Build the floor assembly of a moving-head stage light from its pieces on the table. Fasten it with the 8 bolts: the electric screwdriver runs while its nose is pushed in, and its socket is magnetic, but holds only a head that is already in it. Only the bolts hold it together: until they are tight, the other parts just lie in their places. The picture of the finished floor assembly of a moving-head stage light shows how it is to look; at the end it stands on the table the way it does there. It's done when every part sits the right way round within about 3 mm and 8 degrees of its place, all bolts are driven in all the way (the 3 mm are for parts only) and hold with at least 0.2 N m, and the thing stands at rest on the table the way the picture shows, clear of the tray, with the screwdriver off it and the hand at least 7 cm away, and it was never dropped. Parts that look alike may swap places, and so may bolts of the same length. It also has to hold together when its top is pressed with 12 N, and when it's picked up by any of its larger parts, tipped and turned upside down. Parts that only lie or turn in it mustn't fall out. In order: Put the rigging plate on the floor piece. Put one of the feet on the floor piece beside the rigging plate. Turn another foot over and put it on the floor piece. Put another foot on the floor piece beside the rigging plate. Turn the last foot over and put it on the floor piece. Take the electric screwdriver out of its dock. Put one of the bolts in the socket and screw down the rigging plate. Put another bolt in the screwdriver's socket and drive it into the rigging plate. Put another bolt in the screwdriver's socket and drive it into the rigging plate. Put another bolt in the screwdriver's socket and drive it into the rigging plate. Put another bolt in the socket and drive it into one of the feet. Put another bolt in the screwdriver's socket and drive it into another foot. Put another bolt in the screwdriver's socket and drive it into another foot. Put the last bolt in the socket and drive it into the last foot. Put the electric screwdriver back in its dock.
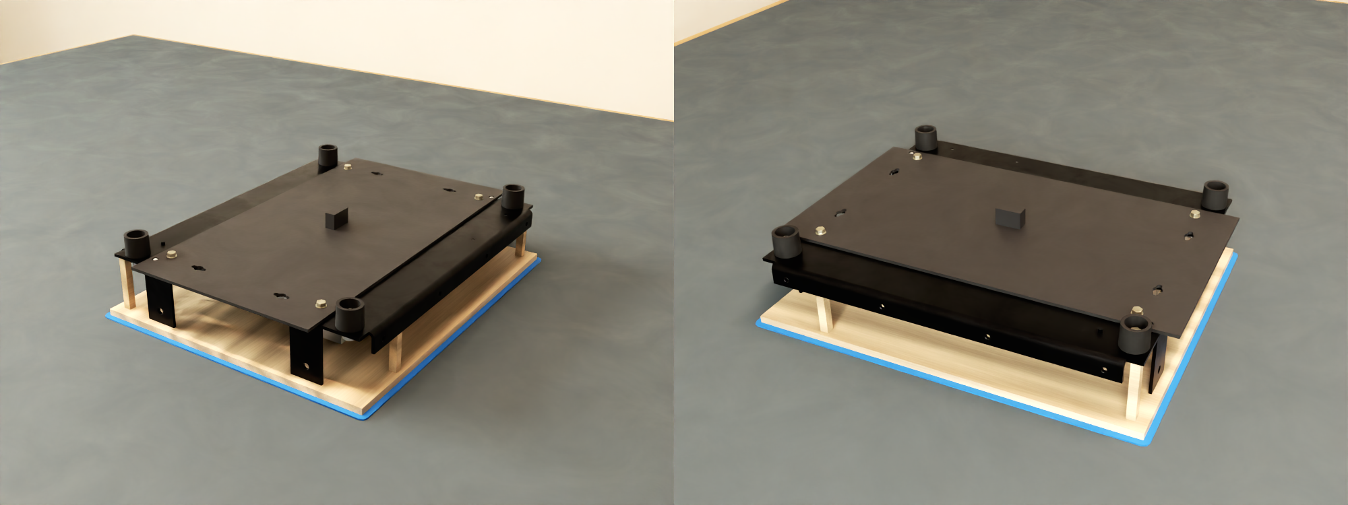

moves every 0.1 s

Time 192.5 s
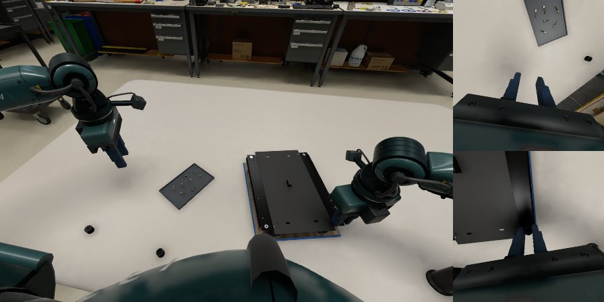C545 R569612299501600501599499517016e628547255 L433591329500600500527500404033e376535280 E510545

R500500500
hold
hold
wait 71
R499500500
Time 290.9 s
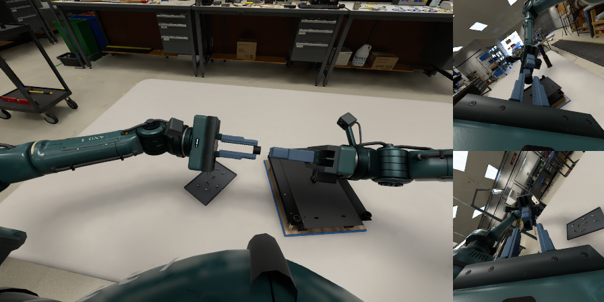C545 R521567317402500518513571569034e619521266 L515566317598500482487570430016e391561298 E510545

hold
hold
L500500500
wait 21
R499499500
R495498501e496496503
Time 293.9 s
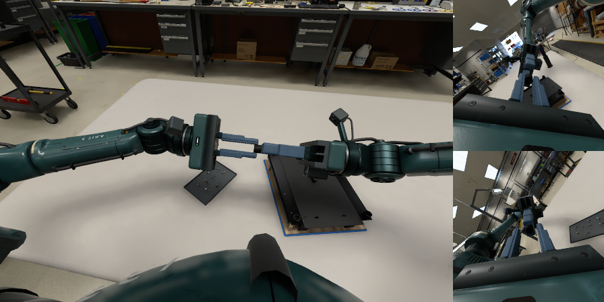C545 R516564318402500518513571569034e616518269 L515565317598500482487570430016e391560298 E510545

R493500502
hold
hold
R500500500500500500475
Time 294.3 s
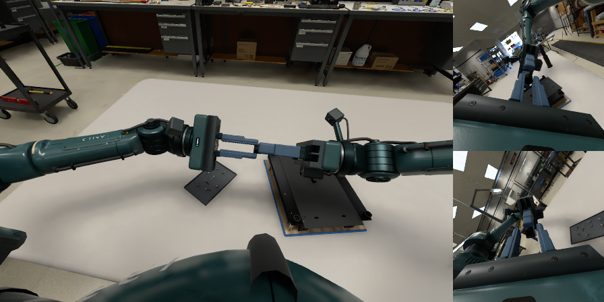C545 R515565318402500518513571569034e615519270 L515566317598500482487570430016e391561298 E510545

hold
hold
hold
hold
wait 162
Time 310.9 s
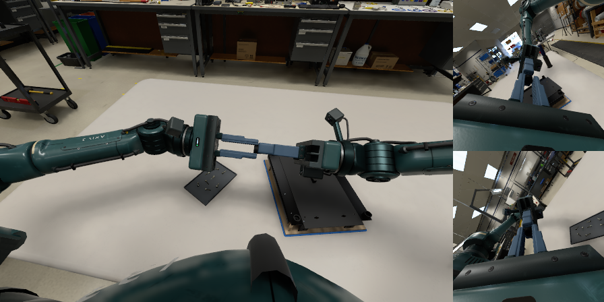C545 R515565318402500519513571569016e615519270 L515566317598500482487570430016e391561298 E510545

R505498498e501495497
R510494497
R509482497
R506466498
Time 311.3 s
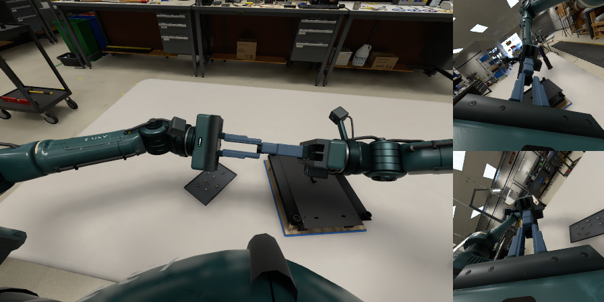C545 R516563317402502519515571569016e615516268 L516564316598498481488571430016e392562299 E510545

R505454499
R504447499
R501456498
R501479501
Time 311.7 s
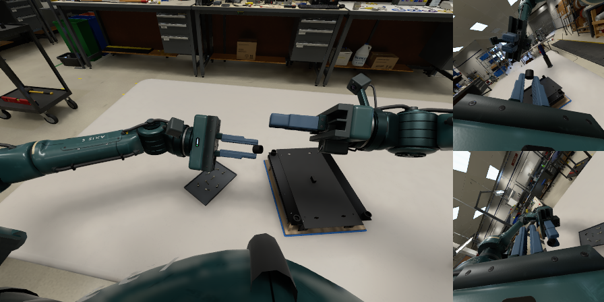C545 R518547317402500518513571569008e617507261 L515566317598500482487570430016e391561298 E510545

R500510501
R499518500
hold
hold
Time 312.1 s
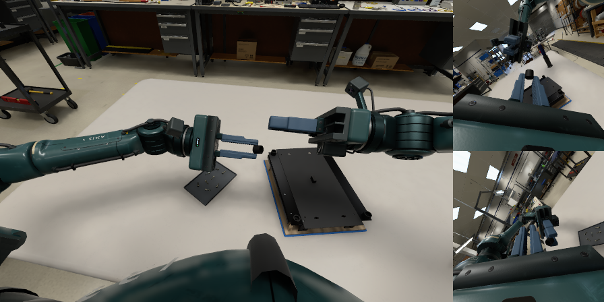C545 R517549317402500518513571569008e617509261 L515566317598500482487570430016e391561298 E510545

hold
L500500501
hold
hold
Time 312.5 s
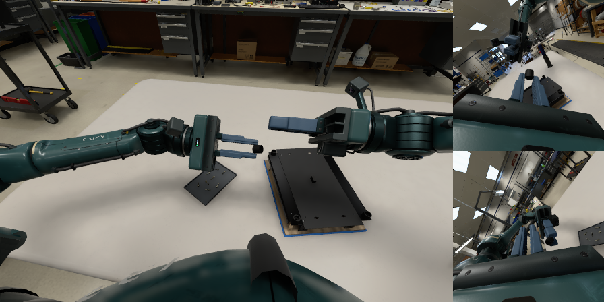C545 R517549317402500518513571569008e617509262 L515566317598500482487570430016e391561298 E510545

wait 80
R501500500
R503499501
R506499502500501499500
R508499502500502498500
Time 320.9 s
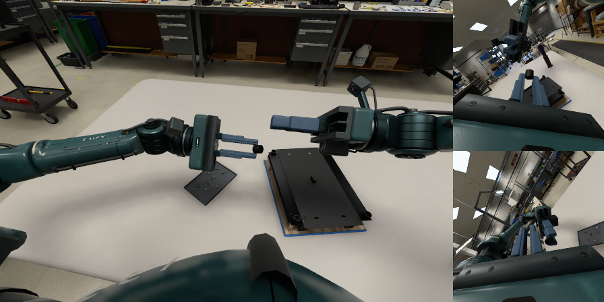C545 R519549317402500519514571569008e617508261 L515566317598500482487570430016e391561298 E510545

R511498502499503498500
R514497503499503498500
R516497503499503498500
R518496504499504498500e503492486
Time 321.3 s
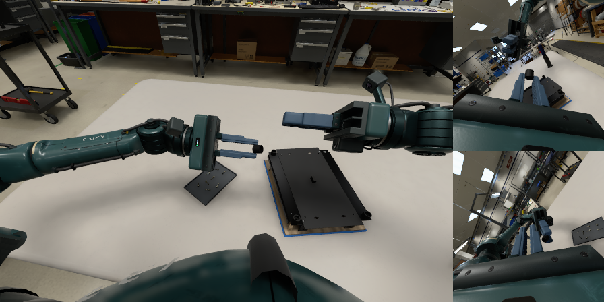C545 R525547318403504523519571567008e619506255 L515566317598500482487570430016e391561298 E510545

R520496504499504498500
R522495503499504498500
R525494503499505498500
R527493503498506498500
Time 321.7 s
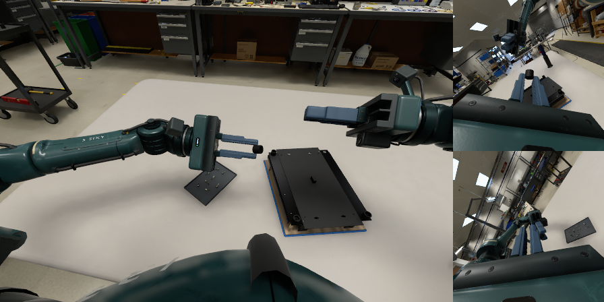C545 R535545320405507530526572565008e621504247 L515566317598500482487570430016e391561298 E510545

R528492502498507498500
R528492501498507499500
R529492499497507500500
R530492498497507501500
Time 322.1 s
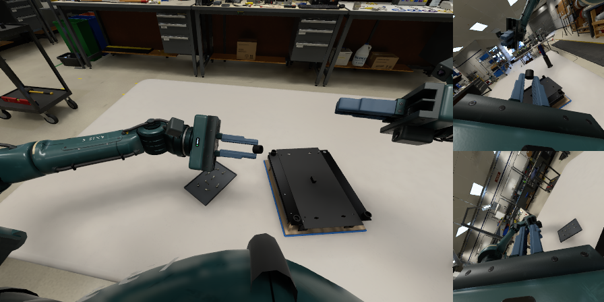C545 R548542320409510540534574559008e624503236 L515566317598500482487570430016e391561298 E510545

R530492497497507502500e506507473
R528493496496507503500e507510473
R526494495496506504500e506512474
R525495495496505505500e506515476
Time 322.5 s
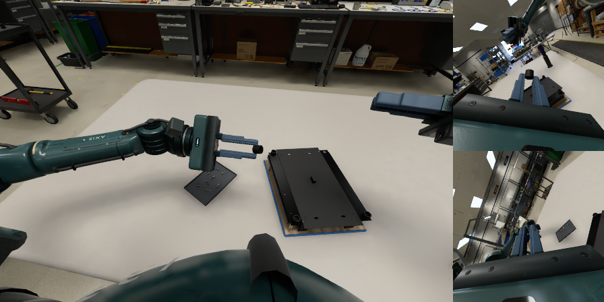C545 R561539318413508549536578551008e626507223 L515566317598500482487570430016e391561298 E510545

R523496494495505506500e506518477
R520497493495504506500e506520479
R516498493495503507500e506522482
R512500495495502508500e505524486
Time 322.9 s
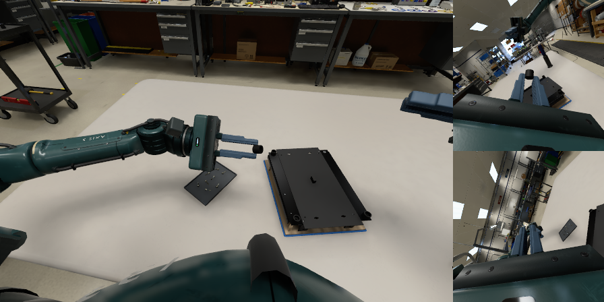C545 R569537315416505553532584543008e629516214 L515566317598500482487570430016e391561298 E510545

R508501495494501508500e505526489
R504502496494500508500e505527493
R499503497494498508500e504526498
R495504498493496507500e504526502
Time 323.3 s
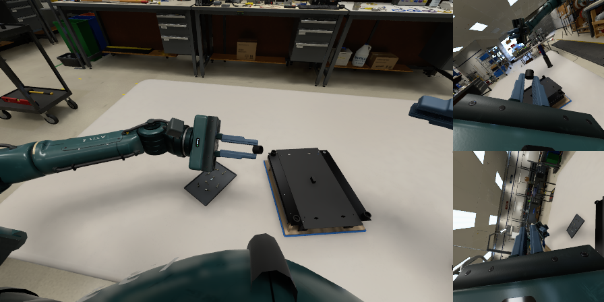C545 R572539313416498554520592534008e631528211 L515567317598500482487570430016e391562298 E510545

R492503499493495507500e504526505
R487503500494495506500
R483505501493494505500
R480504502493492504500e502520517
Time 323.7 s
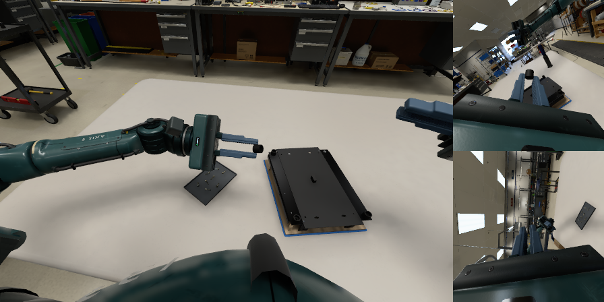C545 R566540313412495547508596525008e632537215 L515566317598500482487570430016e391561298 E510545

R478504502493491503500e502516520
R476503501493492501500e501511521 Le500502500
R474503501493491499500
R471501501492490497500e500504526
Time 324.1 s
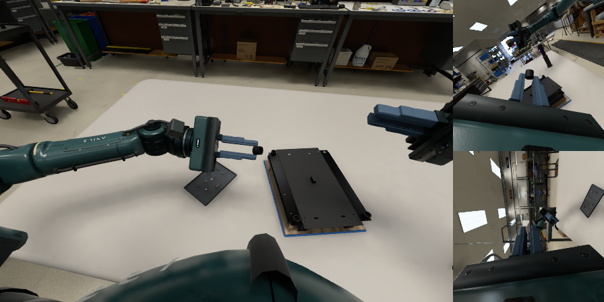C545 R556542314406498535503599516008e633545224 L515567317598500482487570430016e391562298 E510545

R472502500492491496500
R474505499493492495500e499495524
R475506499493492494500
R476504499494493492500e497490523
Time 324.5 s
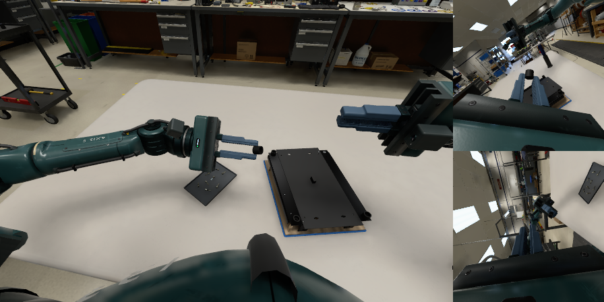C545 R544544314403508522509599505008e632543235 L515567317598500482487570430016e391562298 E510545

R477506498494494491500
R480507498495495490500e496485520
R483508498495496490500e496483518 Le499504501
R485507499496497490500
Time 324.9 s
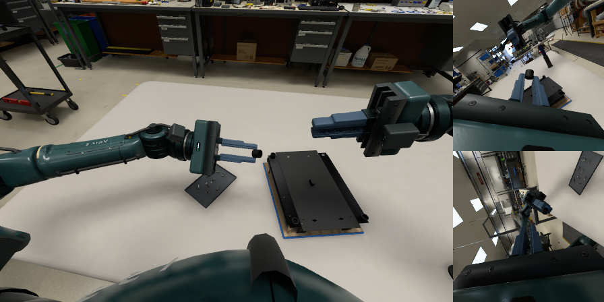C545 R535551313403524511524597498008e632541247 L515571317599500484488570430016e392565295 E510545

R488508499496497490500e495484515
R491507500496498490500
R493508500497499489500e494481511
R494508501497500490500
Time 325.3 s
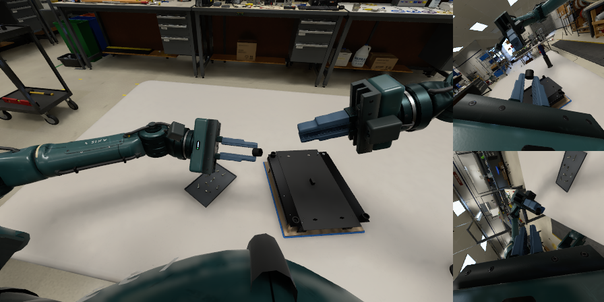C545 R531554313408539506539592494008e630533253 L515570317599500484488570430016e392565295 E510545

R496505501498501491500e494483507
R498505501499501491500
R499506501499501492500e495484505
R500505502498501493500
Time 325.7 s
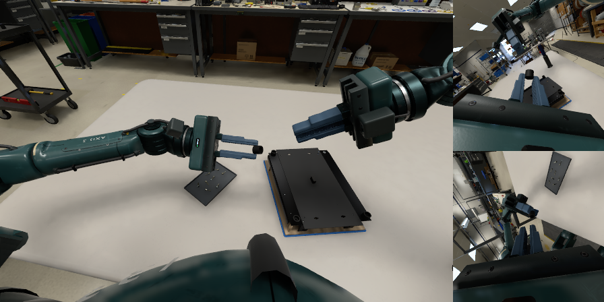C545 R529553313414551508550586490008e626523253 L515567317598500482487570430016e391562298 E510545

R500504502499501494500
R500503501499501495500
R501502501500501496500e496491500
R501502501500501497500
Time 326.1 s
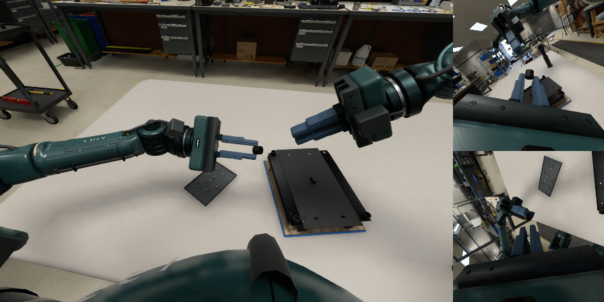C545 R529555314419558508557581488008e624519254 L515567317598500482487570430016e391562298 E510545

hold
R500500500500500499500
hold
R500500500
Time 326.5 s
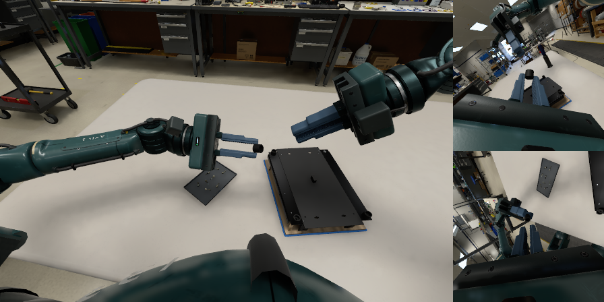C545 R529554314420559508558580488008e624517254 L515566317598500482487570430016e391561298 E510545

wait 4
R500500500500500500526 L500500500499500500500
R499501500 L500500499495500501500
R497502500 L500500499491500502500
R495504501 L500500499487500502500
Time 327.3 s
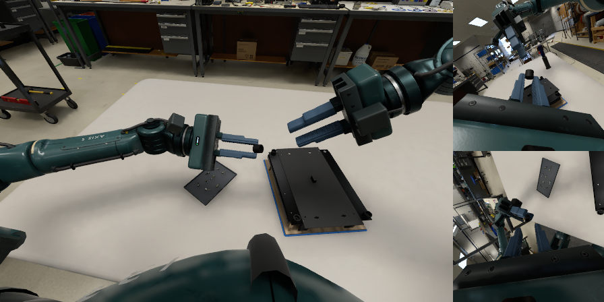C545 R529555314420559508558580488031e624517255 L515566317598500482486563424016e391561298 E510545

R493505501 L500500499484500503500e499493502
R493505501 L500501499484500503500
R493505500 L500501499484500503500
R492506500 L500501499484500503500
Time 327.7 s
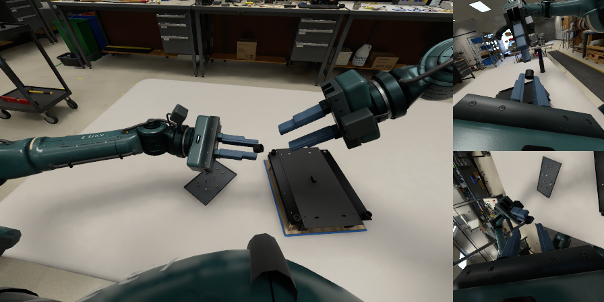C545 R525557315420559508558580488034e622517257 L515566316598500482483541410016e391559299 E510545

R492507500 L500500499484500503500
R491507500 L500500499484500502500
R491506500 L500500499484500502500
R493505501 L500501499484500503500
